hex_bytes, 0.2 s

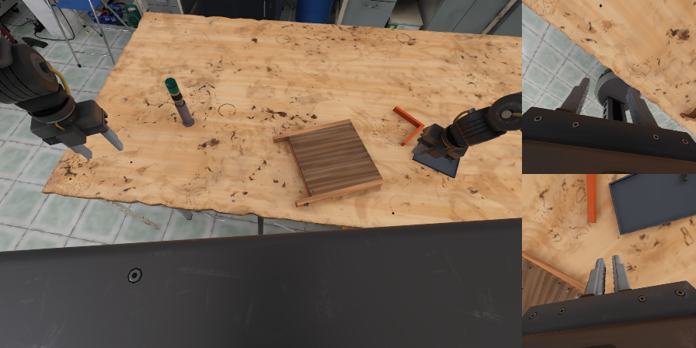R 525 636 391, 0 97 25, 82 15 -55, 13. L -373 448 284, 0 100 0, 95 0 33, 60. Base. Camera 723, 0 90 44, 100 0 0

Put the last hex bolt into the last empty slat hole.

9239F68537D8A8376DE1B800800800800800800749800800800
